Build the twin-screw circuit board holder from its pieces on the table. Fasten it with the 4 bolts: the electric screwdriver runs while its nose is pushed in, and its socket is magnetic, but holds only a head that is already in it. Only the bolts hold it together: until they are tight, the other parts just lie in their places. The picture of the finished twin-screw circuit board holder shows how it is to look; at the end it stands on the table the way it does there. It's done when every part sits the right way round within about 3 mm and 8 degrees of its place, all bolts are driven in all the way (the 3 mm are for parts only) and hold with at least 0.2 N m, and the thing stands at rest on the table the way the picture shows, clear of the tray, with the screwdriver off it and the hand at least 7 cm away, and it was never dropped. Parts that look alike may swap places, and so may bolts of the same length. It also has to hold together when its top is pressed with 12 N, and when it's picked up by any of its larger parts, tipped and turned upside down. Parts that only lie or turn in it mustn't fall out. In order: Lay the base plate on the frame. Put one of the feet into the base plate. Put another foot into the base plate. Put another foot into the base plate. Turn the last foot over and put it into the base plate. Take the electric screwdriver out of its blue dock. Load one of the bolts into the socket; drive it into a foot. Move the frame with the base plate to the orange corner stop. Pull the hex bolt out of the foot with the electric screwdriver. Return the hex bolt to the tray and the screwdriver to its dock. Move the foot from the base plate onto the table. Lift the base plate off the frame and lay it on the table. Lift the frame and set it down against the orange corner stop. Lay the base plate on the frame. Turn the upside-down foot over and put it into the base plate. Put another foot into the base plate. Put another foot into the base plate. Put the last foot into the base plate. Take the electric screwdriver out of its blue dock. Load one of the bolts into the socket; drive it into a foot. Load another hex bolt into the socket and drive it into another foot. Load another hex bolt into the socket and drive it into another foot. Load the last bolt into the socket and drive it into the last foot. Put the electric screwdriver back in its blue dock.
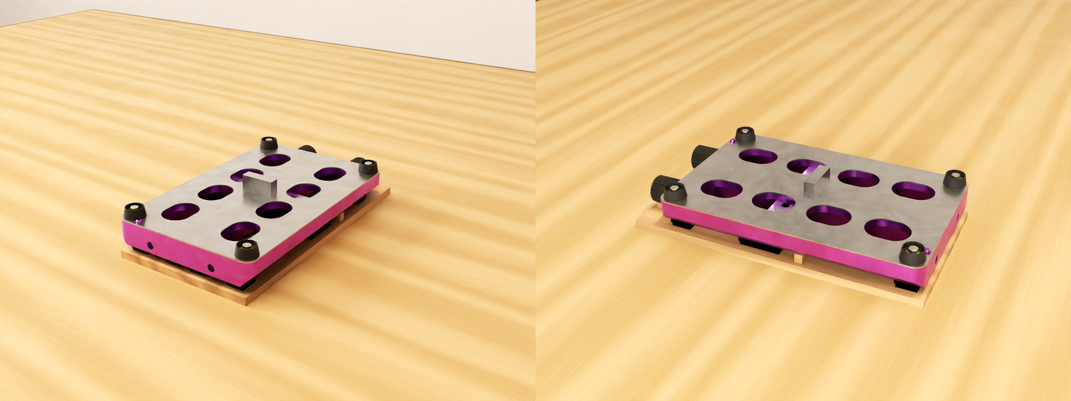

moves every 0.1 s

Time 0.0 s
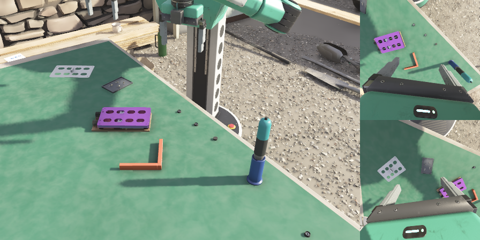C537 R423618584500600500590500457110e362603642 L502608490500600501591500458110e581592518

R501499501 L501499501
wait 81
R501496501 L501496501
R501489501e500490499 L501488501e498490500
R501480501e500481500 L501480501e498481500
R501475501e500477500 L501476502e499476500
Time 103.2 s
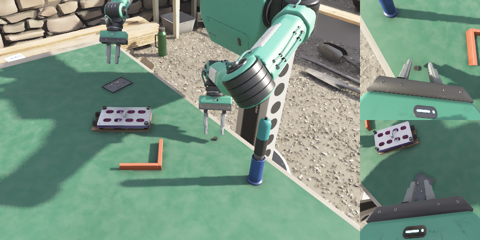C537 R429664573494582443400500509024e459594690 L529683478495582442400500509043e542601425

L501500500500500500494
L502501500
L504502501500500500494
L505503501
L505504502501500500494
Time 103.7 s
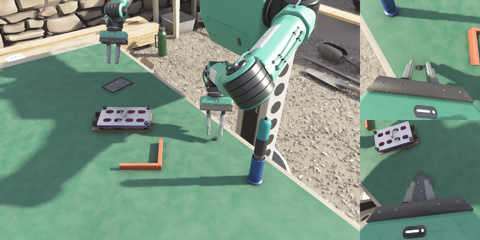C537 R429664573494582443400500509024e459594690 L530684478495582442400501509025e541602425

L504504502e498500501
L504504501
L503504500
L502505500
L501505500
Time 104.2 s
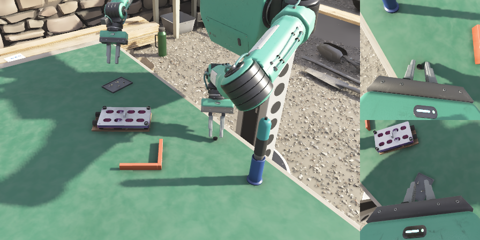C537 R429664573494582443400500509024e459594690 L531687478495582443400501509025e541603426

L501505500
L501505500
L501505499
L502505499
L502504499
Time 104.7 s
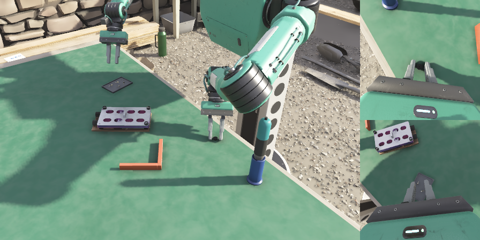C537 R429664573494582443400500509024e459594690 L531690478495582443400500509026e541605426

L501500500
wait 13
L501500500500500500494
L502499500
hold
L502499500500500500494
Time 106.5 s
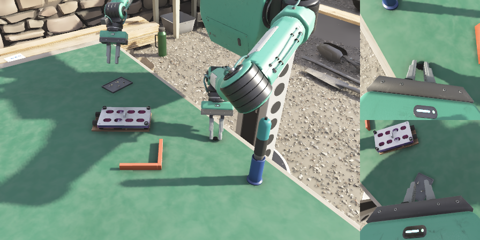C537 R429664573494582443400500509024e459594690 L531689478496582443400501509019e541605426

L501499500
L501499500500500500495
hold
L501499500500500500495
L501500500500500500504
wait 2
L501499499
hold
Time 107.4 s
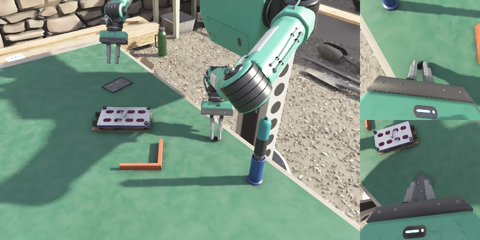C537 R429664573494582443400500509024e459594690 L531689478496582443400501509015e541605426

hold
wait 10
R502499498500501499506 L501497500
R506498491498504496500 L501489500
R510497481496509492500 L501479499501500500500
R516494469494515487500 L500468496505498502500
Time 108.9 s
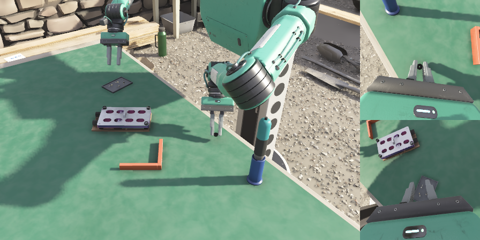C537 R431663567496580440402509518030e457596688 L531683478496583444400501509015e542602425

R520492460493519482500 L497463494510495504500
R524492456492521479500 L491469491517491506500
R525492456492521478500 L486478490524487507500
R526491456492520477500 L483484491527485507500
R525491456492520477500 L482487492528485507500
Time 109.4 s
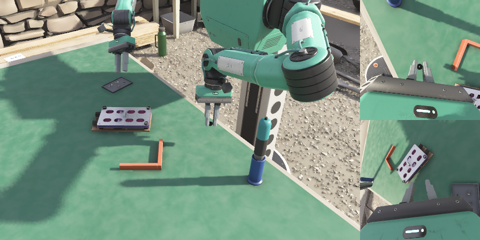C537 R444659544502571430426548547030e447608677 L525670474494597477401491486015e571588413

R526493458493520476500e483526470 L482488491528485505500
R526493460493519475500 L482488490529484504500
R524492459493518475500 L482488490529484502500
R523491457493517475500 L482487491529484500500
R524492457494517474500 L482487492528484498500
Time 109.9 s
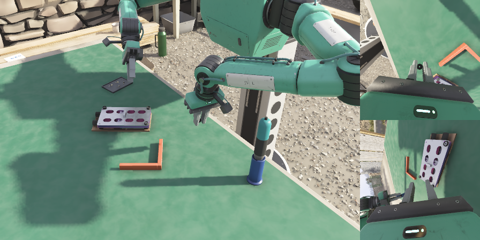C537 R456655522507560420474578557030e440624660 L515664469490596527411503455015e598589410

R525493457495516473500e497540458 L482487493528485497500
R526493456495515473500 L482487495529486495500
R525491455494515473500e506543454 L482487495529486494500
R526492456495514472500 L483487494529487492500e495511500
R525492458496513473500 L483486494529488491500
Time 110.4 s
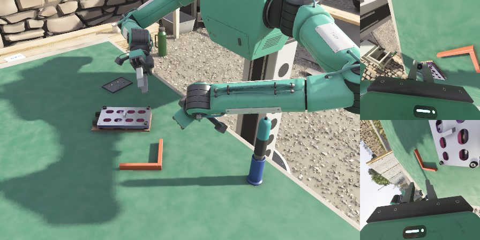C537 R469652498512548413530581549030e442646636 L505657465487571569427540445015e601594410

R526493460496511475500 L482486496529490490500
R526496462496509479500e522538455 L480487500528491489500
R525497465498506486500 L477489509523493490500e475516501
R522498469499504492500 L476491516517496493500
R516499479499502497500 L482494519509498496500e481516503
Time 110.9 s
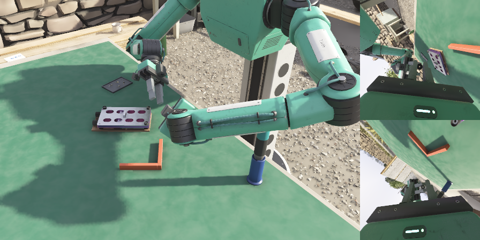C537 R482651479514541410558571541030e453663613 L493651468486540590442570460015e591602411

R511499488 L489497517
R505499495 L495498510
hold
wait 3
L501499502
hold
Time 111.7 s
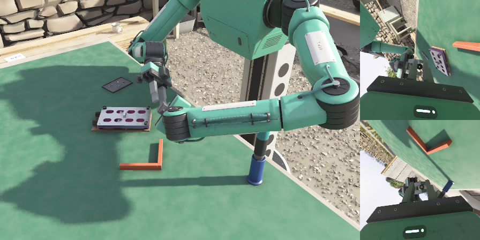C537 R484651476514541410558571541030e456665609 L491651471486540591443571460015e589605411

hold
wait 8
R501499500500500500494
R503499497
R506499494
R508499492e500503488
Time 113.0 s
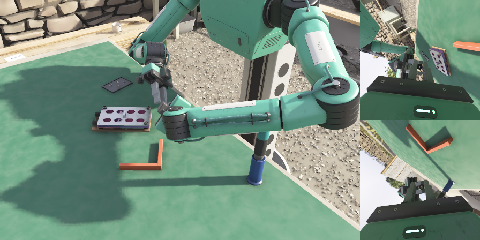C537 R485651474514541410558571541024e457665607 L491651471486540591443571460015e589605411

R508500491500500499500
R507500491
R505499493
hold
R501500501
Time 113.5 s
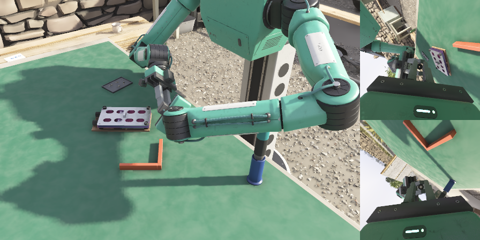C537 R488651470514541410558570541024e458667602 L491651471486540591443571460015e589606411

hold
hold
R500499501500500500494
hold
R501498501499500500494
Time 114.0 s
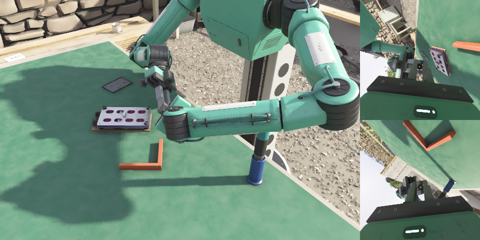C537 R488651470514541410558570541015e458667602 L491651471486540591443571460015e589606411

R501499501499500500494
R501499501500500500495
hold
R500499501500500500495
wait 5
L500499501500500500515
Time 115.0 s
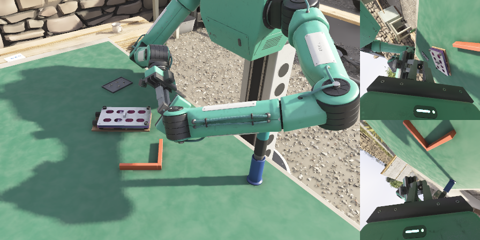C537 R488651470514541410558570541014e458667602 L491651471486540591443571460015e589606411

L500499501500500500513
hold
hold
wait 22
R499499503500499501500 L502499500
R493499509500498502500 L507498493
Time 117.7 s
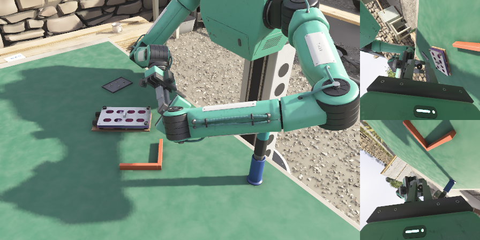C537 R488651471514541410558571541014e458667602 L491651470486540591443571460028e589606411

R486500515500497506500 L513497485499500499538
R479502515501492515500e471473518 L523495476496498497500e521488498
R475505512502486523500 L532492471492497493500
R473506510503483527500 L538487473487494488500
R474507510503482527500 L541482477482491483500
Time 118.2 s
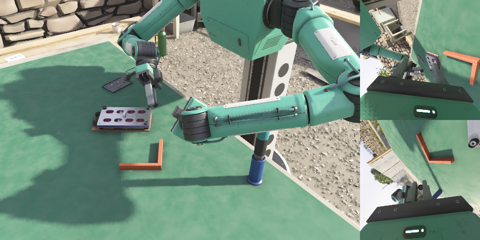C537 R477653476517548414526582550014e443653610 L504648458486550585452572450066e603599411

R475506509502481526500 L543479479479488481500
R475507508502481526500 L543477479478487481500
R476507508501480526500e479463504 L543477479477485482500
R477508508501479525500 L543478478477484483500
R476508507501479524500 L542478478477483484500
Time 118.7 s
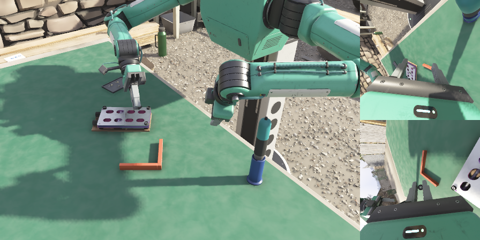C537 R463658480521559422467579551014e431633614 L527637447490583555492555417066e626588415

R476509507501478524500 L542477478477482486500
R477508508500477524500 L542477478476481488500
R479508509500476523500 L542477479476480490500
R479508509500476522500 L540480480477481492500
R477507508499475521500 L535486482480484494500
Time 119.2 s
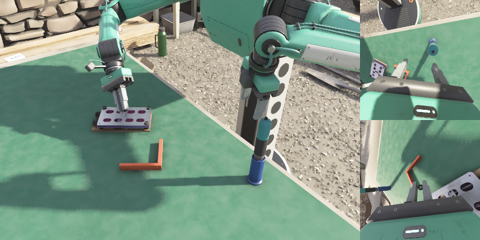C537 R451663484524569432421555527014e427623614 L549626435497599514531514406066e643588423

R477507508499474520500 L523496488487489496500
R477508508499474520500 L511503494493495498500
R477509508499474519500 L504504498
R477509508498473518500
R476509509497472518500
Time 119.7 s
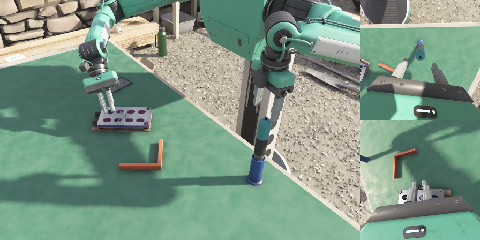C537 R439667487529577443404523483014e426620612 L556626431500600501541501409066e647589425

R477511510497472517500
R479515510498474515500 L500499502
R482517509498478512500
R489517506499487507500
R496514503499495503500
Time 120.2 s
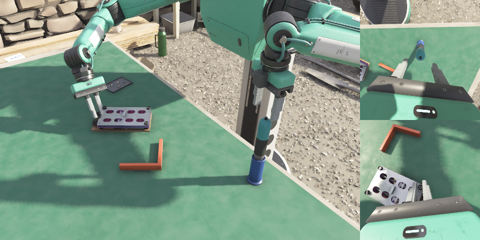C537 R429675491532582453417501445014e427622609 L556626431500600501541501409066e647589425

R500508501
hold
R501499501500500500500
hold
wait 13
R501501501
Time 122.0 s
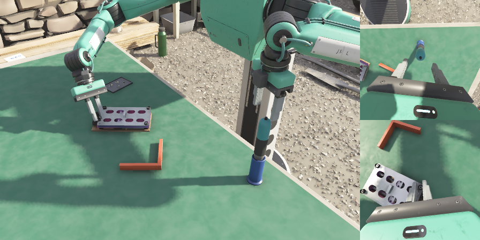C537 R429678491532582453417500444014e427623609 L556626431500600501541501409066e647589425

R501503501
R501505500
R501506500
R501506500
R500505501
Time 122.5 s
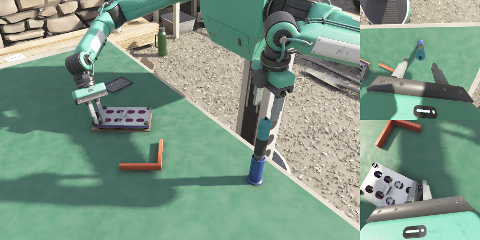C537 R429681491532582453417500444014e428624608 L556626431500600501541501409066e647589425

R500504501
R500504502
R500499501
hold
hold
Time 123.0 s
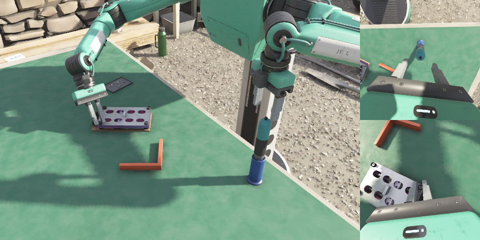C537 R429681491532582453417500444014e428625608 L556626431500600501541501409066e647589425

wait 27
R500499502
hold
hold
R501500502
hold
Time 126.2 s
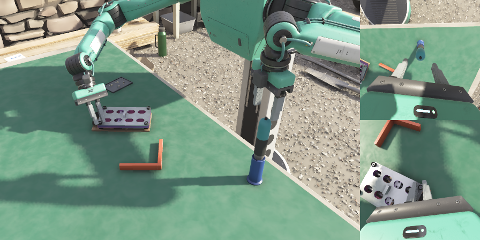C537 R429681491532582453417500444014e428625608 L556626431500600501541501409066e647589425

hold
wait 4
R500499501500500500514
R500499501500500500510
R500499501
hold
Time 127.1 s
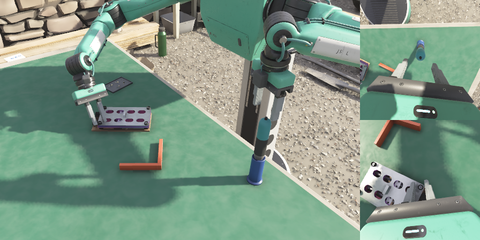C537 R429682491532582453417500444024e428625608 L556626431500600501541501409066e647589425

hold
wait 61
L500499501500500500494
L502505502
L505512503500500500496
L506520503
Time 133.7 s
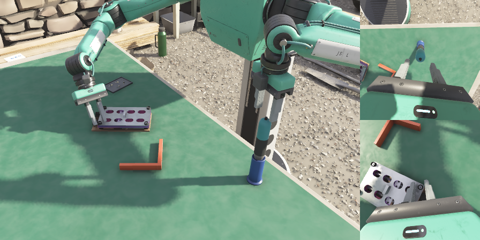C537 R429682491532582453417500444024e428625608 L556629431500600501541501409056e648590426

L504525503
L502527503
L500526503
L500526502
L500524501
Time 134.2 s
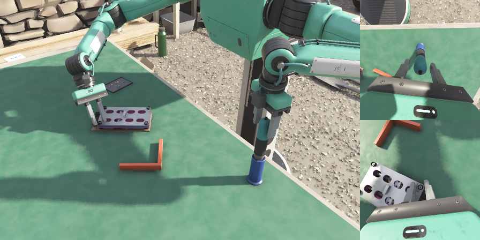C537 R429682491532582453417500444024e428625608 L557643432500600501541501409056e650591428

L500520501
L500514501
L500507502
L500502502
hold
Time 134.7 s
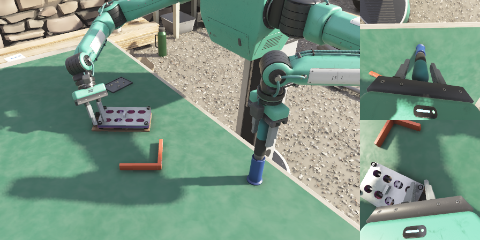C537 R429682491532582453417500444024e428625608 L557650432500600501541501409056e650591427

hold
hold
L500498501499500499460
L500498501499500499460
L500499501500500500460
L500499502500500501490
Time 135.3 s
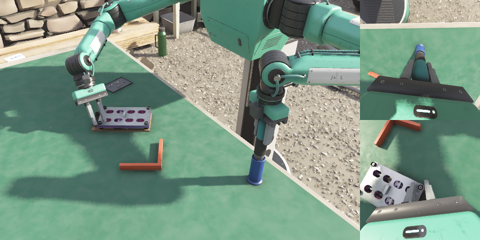C537 R429682491532582453417500444024e428625608 L557650432501600500541500409033e650591427

L500499502500500501490
L500499502501500500490
L500499502501500500500
hold
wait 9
R501498502
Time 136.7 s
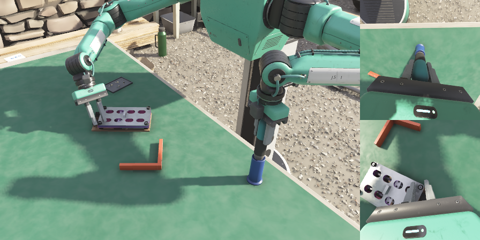C537 R429682491532582453417500444024e428625608 L557650432501600500541500409033e650591427

R501489502
R501480505500501500500
R501479520504503500500
R502484537508506500500
R501490548510508500500
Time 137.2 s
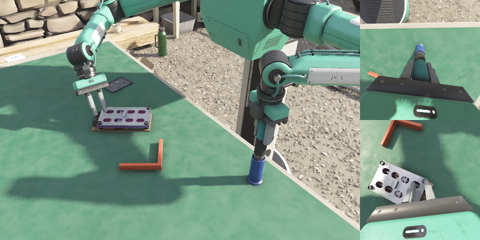C537 R429674499529585456415503448024e426620615 L557650432501600500541500409033e650591427

R501495552510509500500
R501499553511509501500
R502501553511510501494
R502500554511510501500
R503498555510510502494
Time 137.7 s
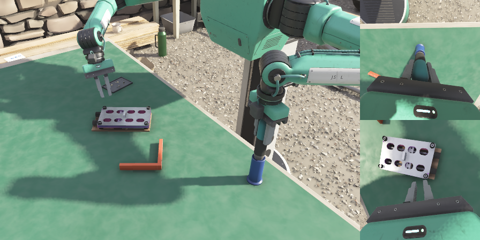C537 R430673526521593468407509465018e427613636 L557650432501600500541500409033e650591427

R503498554510510502494
R503500554511510502494
R504499554510510503500e511485534
R505497554510510503500
R503497554510511503500
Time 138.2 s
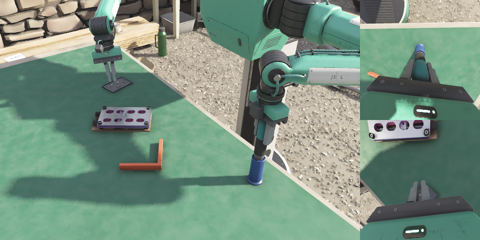C537 R432672554511598482401509485008e433605656 L557650432501600500541500409033e650591427

R502499553509511503500
R501501553509511504500
R502503551509510504500
R502507546508509504500
R501511538506508504500
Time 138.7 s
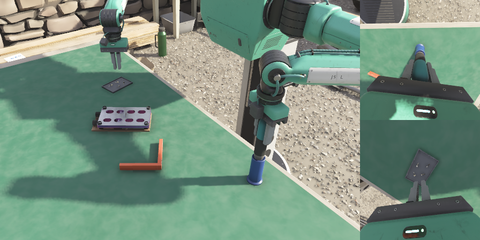C537 R432674581502600496400502505008e443600673 L557650432501600500541500409033e650591427

R501514523504505502500
R501514509
hold
R500502501
hold
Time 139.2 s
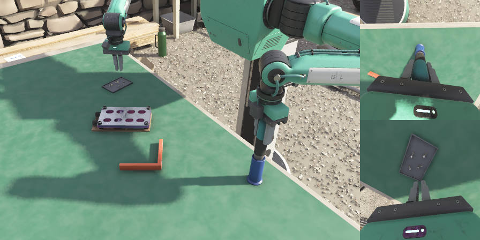C537 R432679587500600500400500510008e445601676 L557650432501600500541500409033e650591427

hold
hold
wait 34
R500495500500497500500
R500488499500492500500
R498487496500481501500
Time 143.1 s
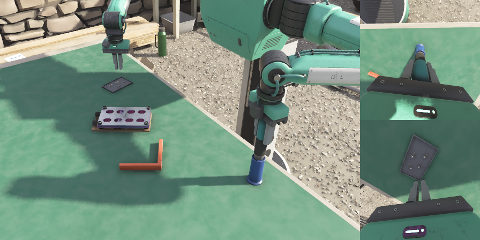C537 R432677586500600500400500504008e445600676 L557650432501600500541500409033e650591427

R495492493500471500500
R493497490500464500500e491499489
R492500489500462500500
R493500489500462500500
R494499490499463500500
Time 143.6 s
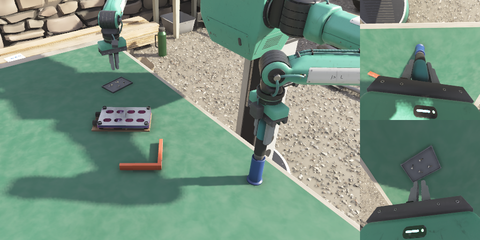C537 R429675581500600500417500445008e441600671 L557650432501600500541500409033e650591427

R494499491499462500500
R494499491500462500500
R494499490500462500500
R494500490500462500500e492499488
R493500490500462500500
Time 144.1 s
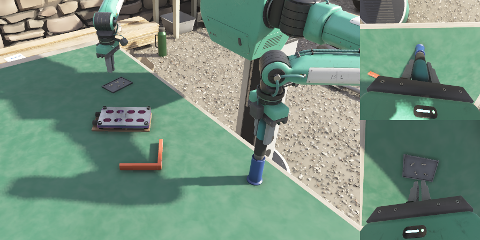C537 R425675576500600500471500404008e438601666 L557650432501600500541500409033e650590427

R493500490499462501500
R493503490499462500500
R493505490500462500500
R494511490500466500500
R496518491500471501500
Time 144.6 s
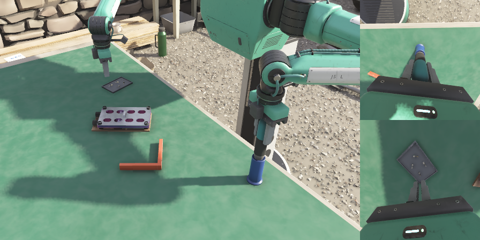C537 R421678570501600500538499408008e435603660 L557650432501600500541500409033e650590427

R498521495500482501500e494505489
R500519498500492500500
R500511500
hold
R501500502
